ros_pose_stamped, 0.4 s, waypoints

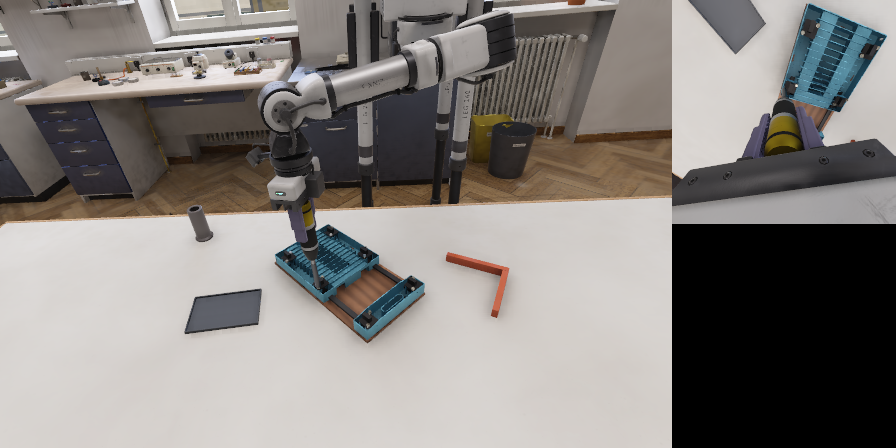R 739 -271 186, 3 4 -100, -96 27 -2, 33. Base. Camera 1264 -155 573, -81 -9 -58, -5 100 -8
pose: {position: {x: 0.7388, y: -0.2713, z: 0.1859}, orientation: {x: -0.603, y: 0.797, z: 0.006, w: 0.022}}
gripper: {position: 0.0334}
base: {forward: 0.0000, left: 0.0000, turn_left: 0.000}

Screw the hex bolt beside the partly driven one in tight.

pose: {position: {x: 0.7385, y: -0.2703, z: 0.1855}, orientation: {x: -0.844, y: 0.536, z: -0.005, w: 0.021}}
gripper: {position: 0.0238}
base: {forward: 0.0000, left: -0.0001, turn_left: 0.000}
